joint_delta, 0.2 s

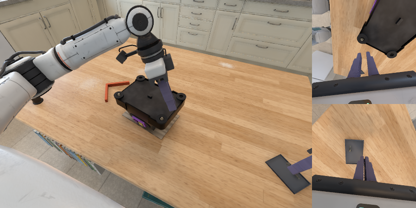R joints 65 54 -68 96 80 -89 -3, 475 -285 85, -1 8 -100, -68 73 7, 4. L joints 68 42 -57 100 92 -92 -10, 467 128 195, -2 -39 -92, 89 41 -19, 17. Torso joints 348. Base. Head 25 47. Camera 142 34 557, 62 29 -73, 42 -91 0

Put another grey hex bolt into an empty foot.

R510463518503539499509496 L514450502399538480565500 T502 B500500500
